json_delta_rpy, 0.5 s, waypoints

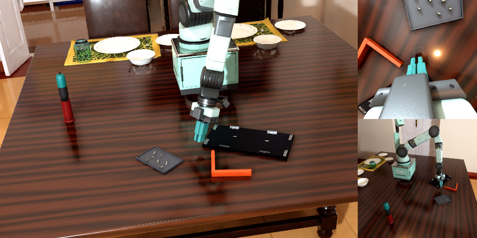R 450 -107 52, 21 -27 -94, -80 -60 0, 6. Camera 1885 -323 947, -87 9 -49, 14 99 -6

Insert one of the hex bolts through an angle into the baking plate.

{"arm": {"position": {"x": -36.0, "y": 70.6, "z": -18.6}, "rotation": {"roll": 0.0, "pitch": 0.0, "yaw": -35.4}, "grip": 0.00}}
